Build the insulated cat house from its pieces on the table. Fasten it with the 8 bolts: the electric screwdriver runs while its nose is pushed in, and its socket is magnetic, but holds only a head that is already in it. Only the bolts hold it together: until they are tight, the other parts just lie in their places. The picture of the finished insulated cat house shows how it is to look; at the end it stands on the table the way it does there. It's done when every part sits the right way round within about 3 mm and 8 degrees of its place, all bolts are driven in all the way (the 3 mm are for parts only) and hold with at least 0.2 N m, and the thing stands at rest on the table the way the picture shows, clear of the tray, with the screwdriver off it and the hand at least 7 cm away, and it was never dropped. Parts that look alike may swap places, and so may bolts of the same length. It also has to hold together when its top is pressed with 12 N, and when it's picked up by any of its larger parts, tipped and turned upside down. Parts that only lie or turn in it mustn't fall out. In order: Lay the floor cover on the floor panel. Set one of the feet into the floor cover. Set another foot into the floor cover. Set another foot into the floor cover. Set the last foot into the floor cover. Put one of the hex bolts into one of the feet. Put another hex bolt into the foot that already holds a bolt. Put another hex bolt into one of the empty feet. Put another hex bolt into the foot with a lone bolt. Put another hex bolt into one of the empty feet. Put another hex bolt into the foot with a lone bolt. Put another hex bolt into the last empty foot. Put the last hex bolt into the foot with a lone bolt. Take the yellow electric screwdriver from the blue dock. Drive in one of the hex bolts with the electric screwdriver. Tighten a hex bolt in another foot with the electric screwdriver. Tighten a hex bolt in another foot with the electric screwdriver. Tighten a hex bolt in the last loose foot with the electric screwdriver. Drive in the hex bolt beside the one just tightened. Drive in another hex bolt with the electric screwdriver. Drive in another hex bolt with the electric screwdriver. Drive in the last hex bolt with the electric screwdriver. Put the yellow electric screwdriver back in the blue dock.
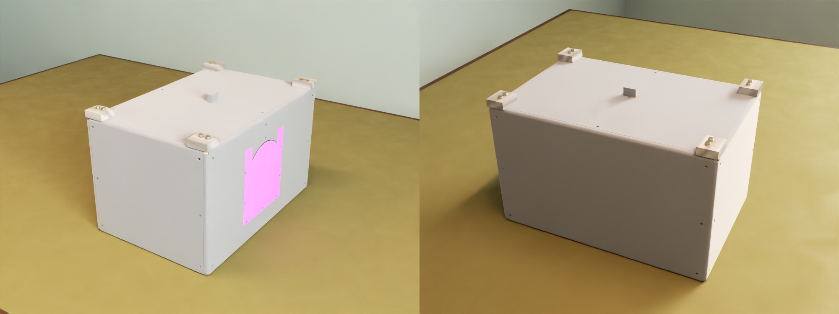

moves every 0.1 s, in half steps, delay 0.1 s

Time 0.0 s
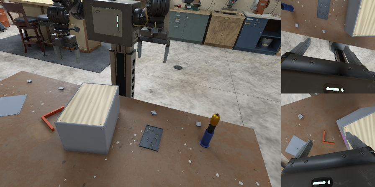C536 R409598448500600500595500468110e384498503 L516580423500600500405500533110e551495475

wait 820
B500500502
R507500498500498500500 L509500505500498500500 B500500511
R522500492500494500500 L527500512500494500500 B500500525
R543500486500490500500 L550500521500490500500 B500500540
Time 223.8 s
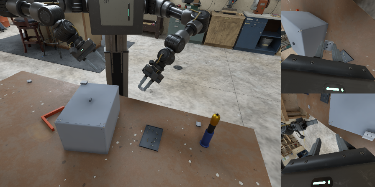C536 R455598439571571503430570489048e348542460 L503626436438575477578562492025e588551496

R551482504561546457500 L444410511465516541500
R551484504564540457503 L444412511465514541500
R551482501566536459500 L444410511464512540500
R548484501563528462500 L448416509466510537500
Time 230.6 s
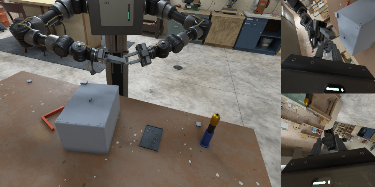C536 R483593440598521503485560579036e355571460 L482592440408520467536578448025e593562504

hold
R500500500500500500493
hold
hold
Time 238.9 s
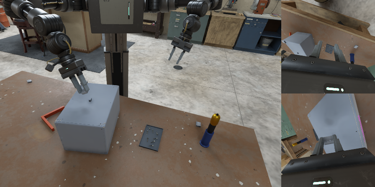C536 R438612392534587466413543522030e367535451 L555603469472594483592522468039e610526529

R436530423474488556500 L541508516507500480500
R443528431478490552500 L524506509505500488500
R451524441483492546500
R463518454486494535500
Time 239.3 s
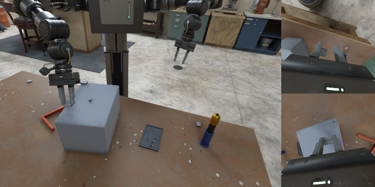C536 R426618377505589454401511510030e381533448 L561604471481597486594514469039e610525528

R476514470491496524500
R487508484494498513500
L499498502
hold
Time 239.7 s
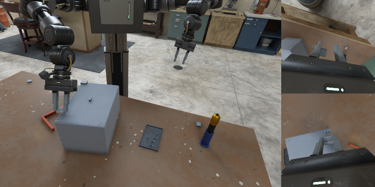C536 R422619373495586450400500508030e386534447 L561604471481597486594514469039e610525528

hold
hold
hold
R500500500
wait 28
R500500500
R500500497
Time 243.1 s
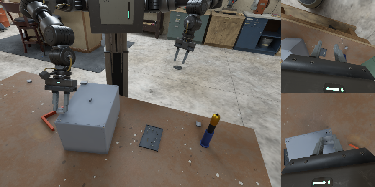C536 R423619373496586450400500508030e386534447 L561604471481597486594514469039e610525528

R499502494
R498504493
R499504492
R498504490
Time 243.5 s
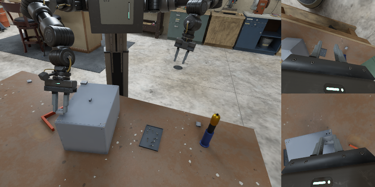C536 R422620371496586450400500508030e387535447 L561604471481597486594514469039e610525528

R499504489
R499502489
R499502489
R498502490
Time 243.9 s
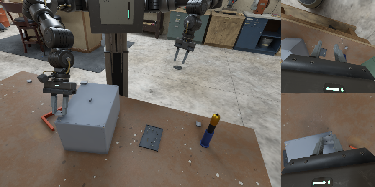C536 R422621369496586450400500508030e388536447 L561604471481597486594514469039e610525528

R498504490
R499504489
R500504487
R499502489
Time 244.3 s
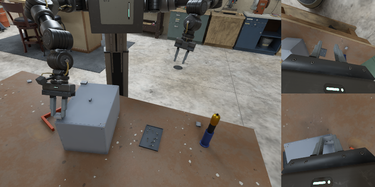C536 R422622367496586450400500508030e390538446 L560604471481597486594514469039e610525528

R499504492
R498506493
R499508494
hold
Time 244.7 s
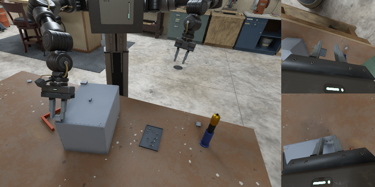C536 R422623365496586450400500508030e392539446 L561604471481597486594514469039e610525528

R501504498
R500504500
R500506500
R500504500
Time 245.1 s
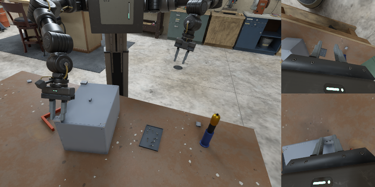C536 R422624365496586450400500508030e392540446 L561604471481597486594514469039e610525528

R500504500
R499506502
R499506502
R500508500
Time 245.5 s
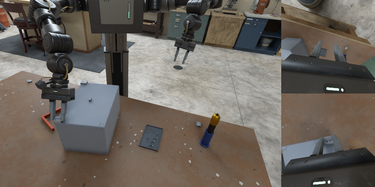C536 R422625365496586450400500508030e392541446 L561604471481597486594514469039e610525528

R500500500
hold
hold
hold
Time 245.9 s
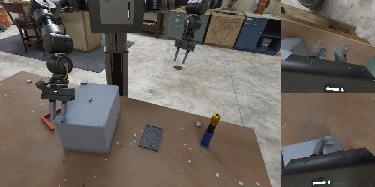C536 R422625365496586450400500508030e392541446 L561604471481597486594514469039e610525528

hold
hold
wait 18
R501502498
hold
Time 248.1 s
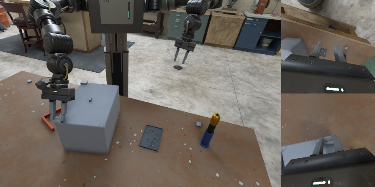C536 R422625365496586450400500508030e392541446 L561604471481597486594514469039e610525528

R503504500
hold
R502504501
R499504502
hold
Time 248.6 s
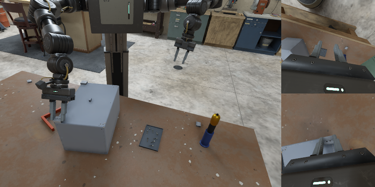C536 R422625365496586450400500508030e392541446 L561604471481597486594514469039e610525528

R498504499
hold
R500504497
R501504498
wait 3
